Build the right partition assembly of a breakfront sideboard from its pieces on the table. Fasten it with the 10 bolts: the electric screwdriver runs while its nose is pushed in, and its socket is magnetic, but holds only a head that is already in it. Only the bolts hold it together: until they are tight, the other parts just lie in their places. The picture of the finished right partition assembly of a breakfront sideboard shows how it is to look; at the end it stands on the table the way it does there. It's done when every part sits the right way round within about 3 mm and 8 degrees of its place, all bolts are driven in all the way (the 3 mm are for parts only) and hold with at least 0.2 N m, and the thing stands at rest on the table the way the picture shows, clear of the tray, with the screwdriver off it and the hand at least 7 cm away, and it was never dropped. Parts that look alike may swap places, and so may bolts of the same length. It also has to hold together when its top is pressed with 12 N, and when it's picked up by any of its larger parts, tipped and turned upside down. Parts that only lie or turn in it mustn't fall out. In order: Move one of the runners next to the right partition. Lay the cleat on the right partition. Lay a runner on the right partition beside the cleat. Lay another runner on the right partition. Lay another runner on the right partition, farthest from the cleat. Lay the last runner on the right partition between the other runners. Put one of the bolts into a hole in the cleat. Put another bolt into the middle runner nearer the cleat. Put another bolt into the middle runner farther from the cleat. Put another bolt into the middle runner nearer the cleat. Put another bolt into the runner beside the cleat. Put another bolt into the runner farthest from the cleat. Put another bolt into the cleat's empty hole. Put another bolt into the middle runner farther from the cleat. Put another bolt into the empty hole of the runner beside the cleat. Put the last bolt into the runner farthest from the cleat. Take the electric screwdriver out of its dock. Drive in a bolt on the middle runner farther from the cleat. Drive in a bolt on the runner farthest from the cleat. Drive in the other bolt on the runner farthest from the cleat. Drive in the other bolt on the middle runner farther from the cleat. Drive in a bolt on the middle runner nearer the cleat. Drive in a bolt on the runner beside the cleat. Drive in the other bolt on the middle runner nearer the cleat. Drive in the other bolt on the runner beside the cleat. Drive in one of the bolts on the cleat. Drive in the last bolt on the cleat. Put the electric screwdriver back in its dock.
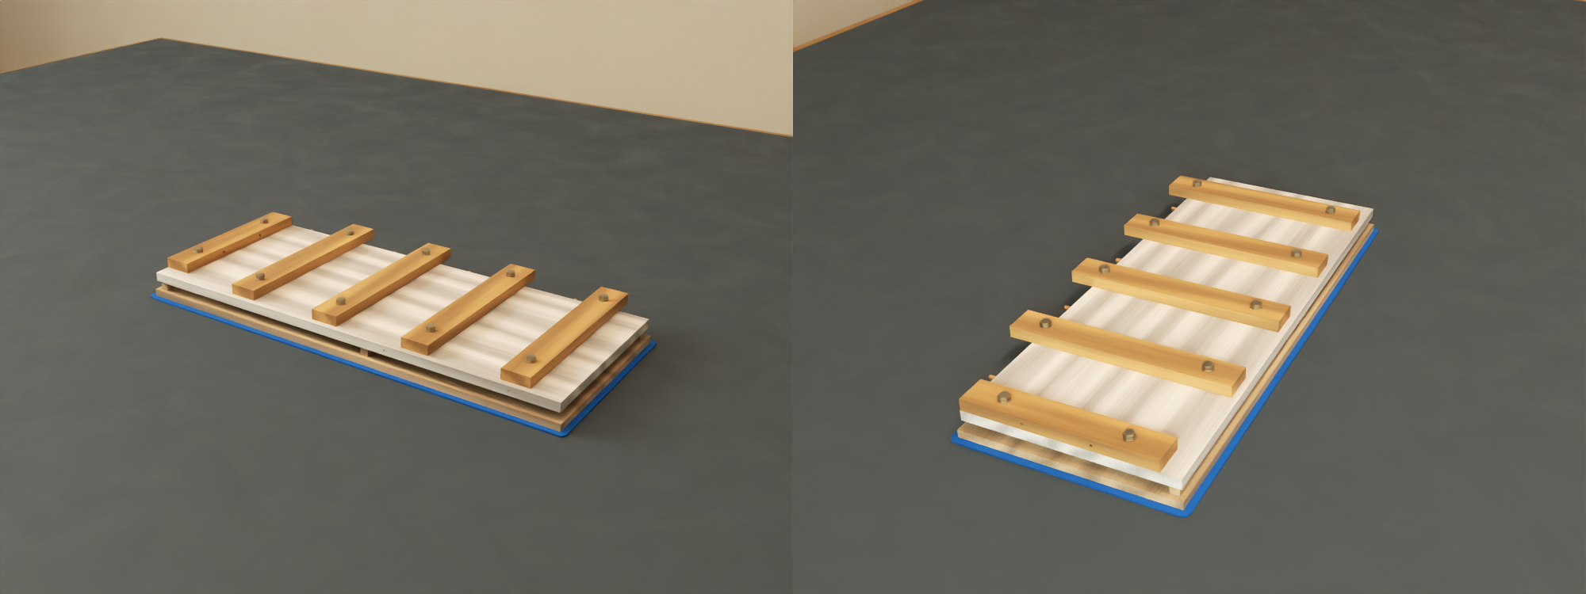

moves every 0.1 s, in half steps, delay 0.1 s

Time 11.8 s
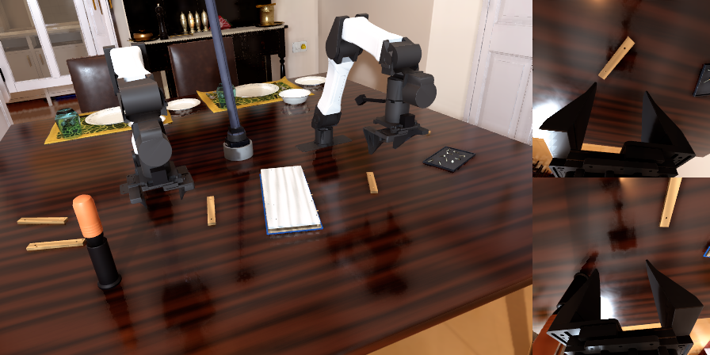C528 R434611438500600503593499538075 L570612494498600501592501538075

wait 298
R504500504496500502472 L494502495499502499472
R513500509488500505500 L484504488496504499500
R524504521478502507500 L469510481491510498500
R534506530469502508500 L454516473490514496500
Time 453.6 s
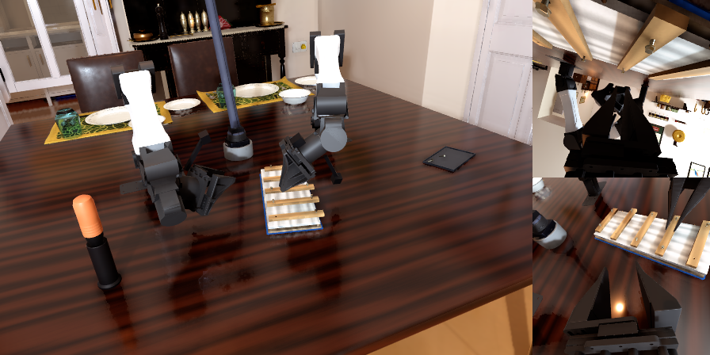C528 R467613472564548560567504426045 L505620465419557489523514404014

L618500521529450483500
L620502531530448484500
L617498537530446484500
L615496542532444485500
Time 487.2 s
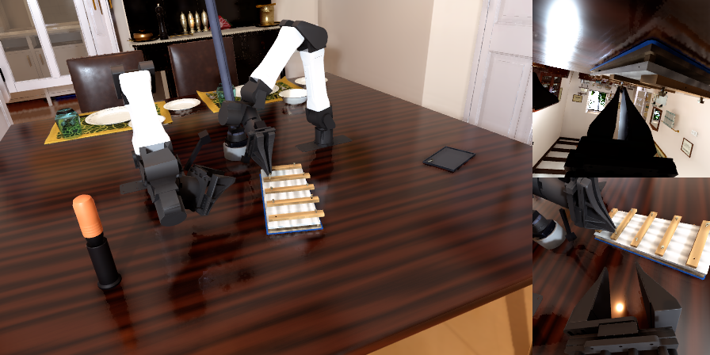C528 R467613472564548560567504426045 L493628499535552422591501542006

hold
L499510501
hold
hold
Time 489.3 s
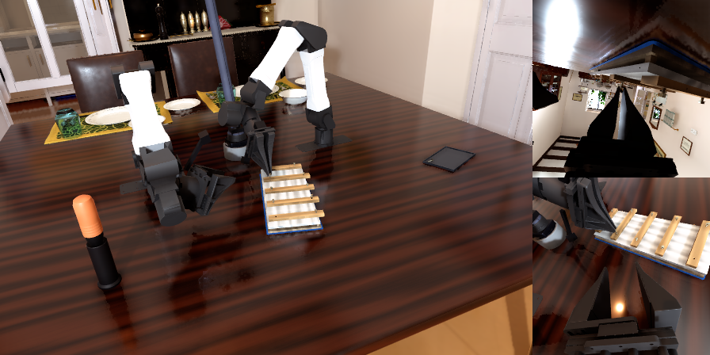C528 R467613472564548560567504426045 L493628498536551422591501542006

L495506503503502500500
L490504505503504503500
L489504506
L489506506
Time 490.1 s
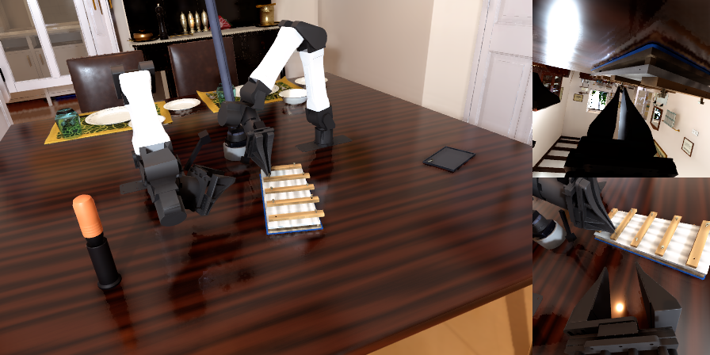C528 R467613472564548560567504426045 L492628499535551422591500541006

hold
hold
hold
hold
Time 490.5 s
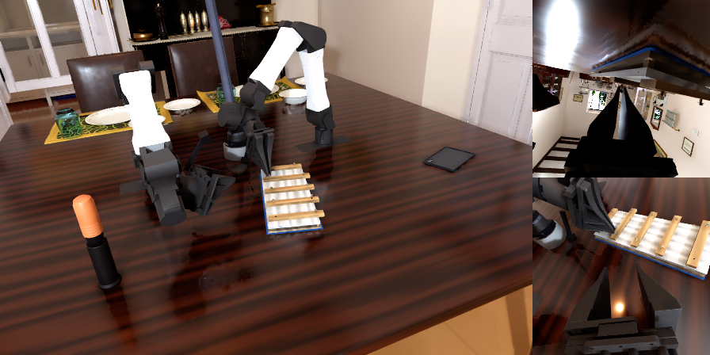C528 R467613472564548560567504426045 L492628499535551422591500541006

hold
hold
hold
hold
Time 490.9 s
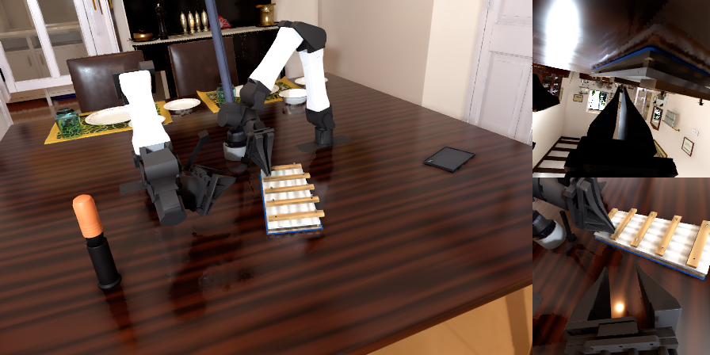C528 R467613472564548560567504426045 L492628499535551422591500541006

hold
hold
hold
hold
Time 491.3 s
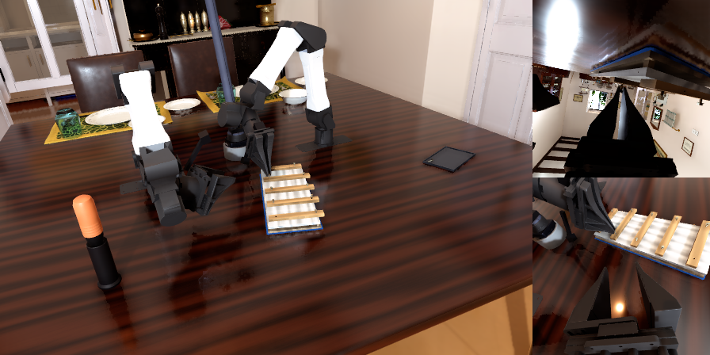C528 R467613472564548560567504426045 L492628499535551422591500541006

hold
hold
hold
hold
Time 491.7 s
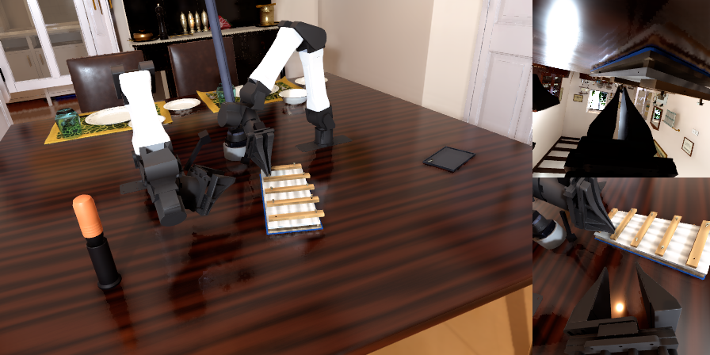C528 R467613472564548560567504426045 L492628499535551422591500541006

hold
hold
hold
hold
hold
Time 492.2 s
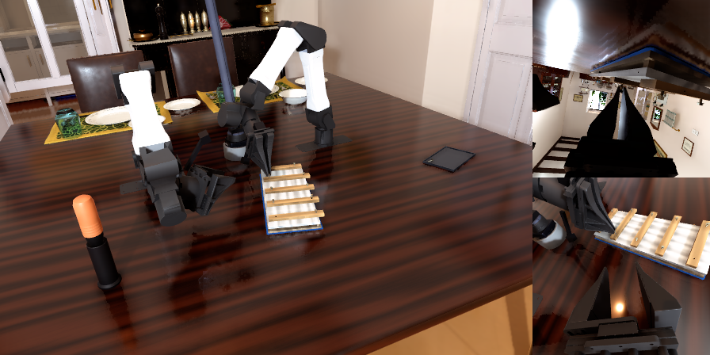C528 R467613472564548560567504426045 L492628499535551422591500541006

hold
hold
hold
hold
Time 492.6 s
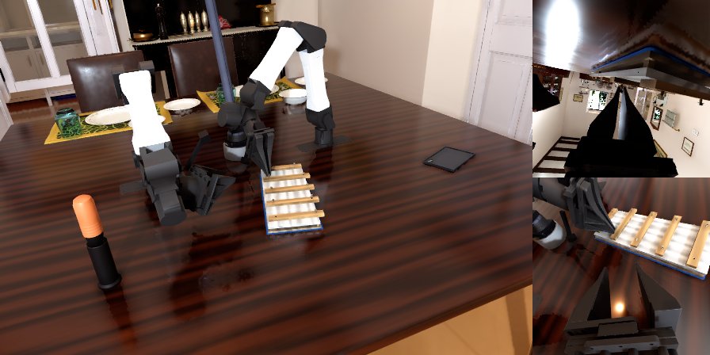C528 R467613472564548560567504426045 L492628499535551422591500541006

hold
hold
hold
hold
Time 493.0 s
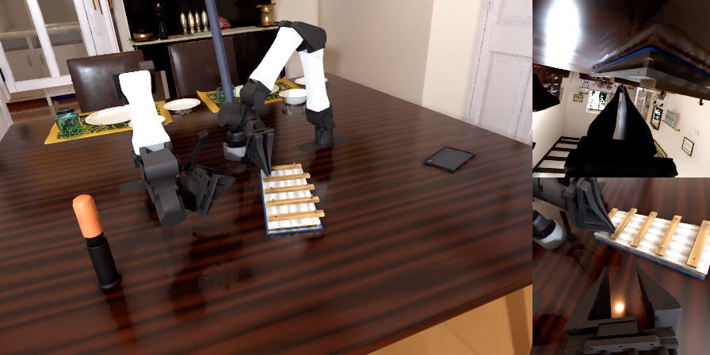C528 R467613472564548560567504426045 L492628499535551422591500541006

hold
hold
hold
hold
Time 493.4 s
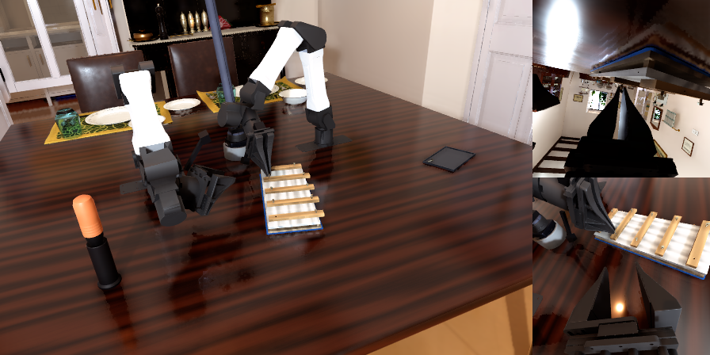C528 R467613472564548560567504426045 L492628499535551422591500541006

hold
hold
hold
hold
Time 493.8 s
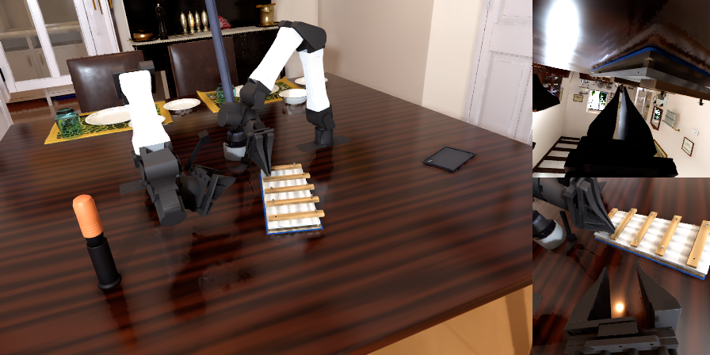C528 R467613472564548560567504426045 L492628499535551422591500541006

hold
hold
hold
hold
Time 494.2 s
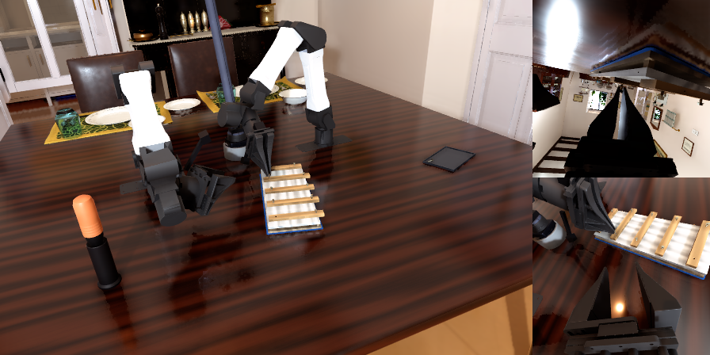C528 R467613472564548560567504426045 L492628499535551422591500541006

hold
hold
hold
hold
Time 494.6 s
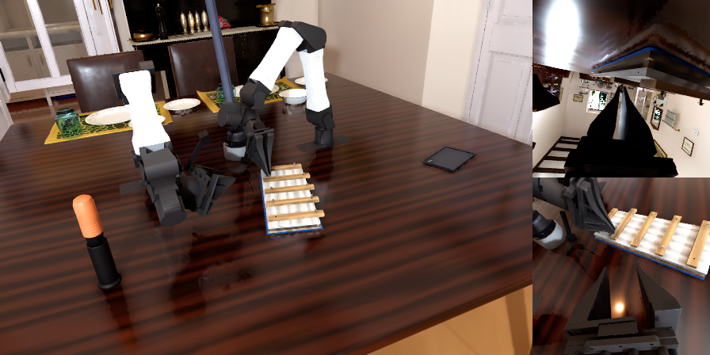C528 R467613472564548560567504426045 L492628499535551422591500541006

hold
hold
hold
hold
hold
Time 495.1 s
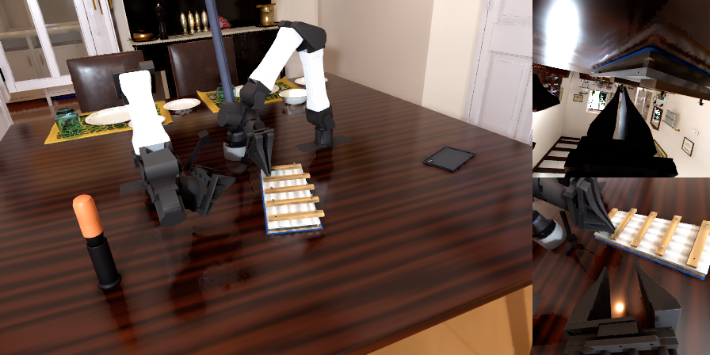C528 R467613472564548560567504426045 L492628499535551422591500541006

hold
hold
hold
hold
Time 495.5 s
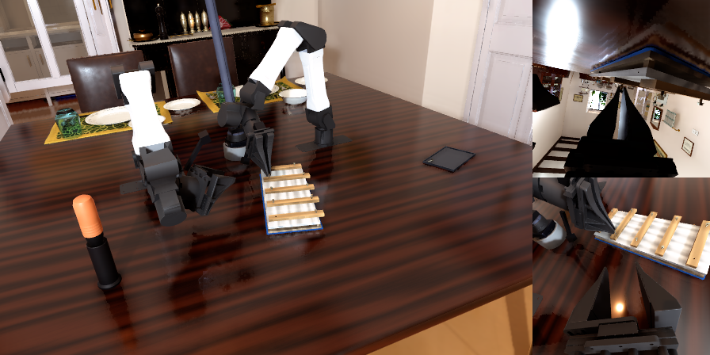C528 R467613472564548560567504426045 L492628499535551422591500541006

hold
hold
hold
hold
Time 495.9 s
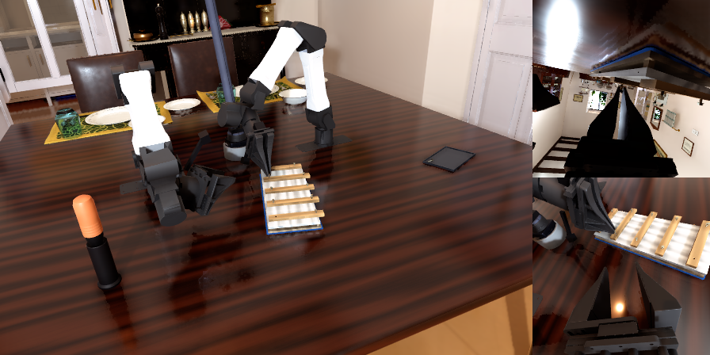C528 R467613472564548560567504426045 L492628499535551422591500541006

hold
hold
hold
hold
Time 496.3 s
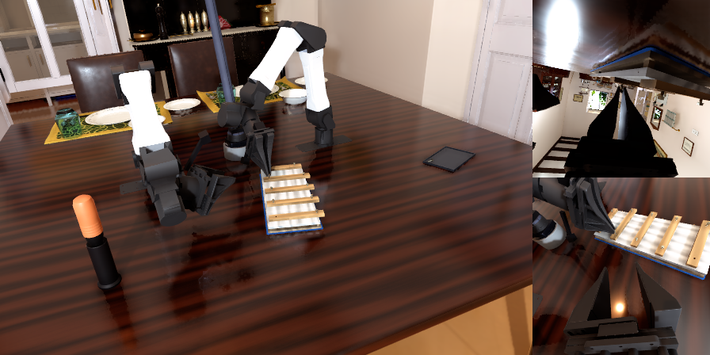C528 R467613472564548560567504426045 L492628499535551422591500541006

hold
hold
hold
hold
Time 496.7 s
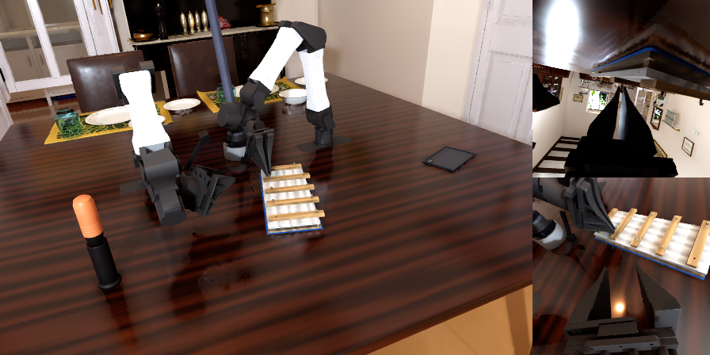C528 R467613472564548560567504426045 L492628499535551422591500541006

hold
hold
hold
hold
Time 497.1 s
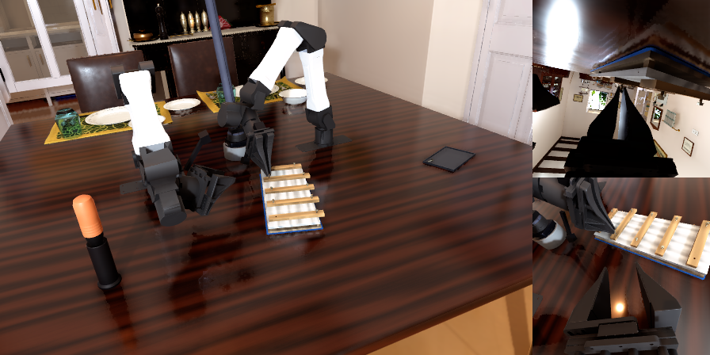C528 R467613472564548560567504426045 L492628499535551422591500541006

hold
hold
hold
hold
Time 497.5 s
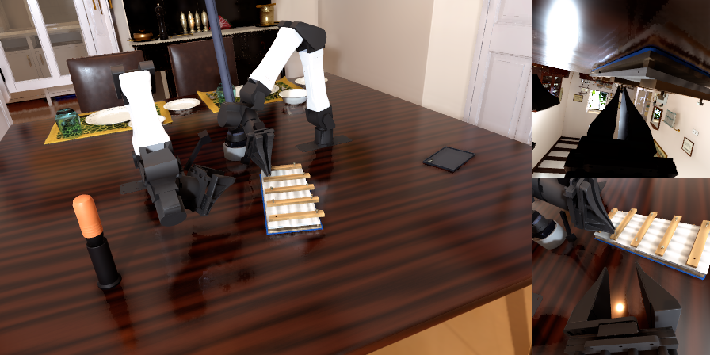C528 R467613472564548560567504426045 L492628499535551422591500541006

L497508503
L499508501500500500500
L499508501
L501508501500498500515
